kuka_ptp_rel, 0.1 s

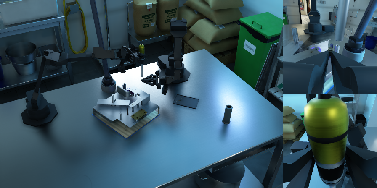R joints 70 22 66 51 33 125, 195 161 329, -11 94 -32, 99 12 1, 34. L joints 29 7 137 88 83 36, 210 158 148, -43 -89 -13, -90 44 0, 2. Camera 1635 -504 1308, -71 32 -63, 42 91 -1

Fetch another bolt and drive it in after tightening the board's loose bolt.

R: GRIP(29.3)
L: PTP_REL {A1 0.00, A2 -0.67, A3 0.29, A4 -0.04, A5 0.00, A6 0.36}
L: GRIP(1.4)
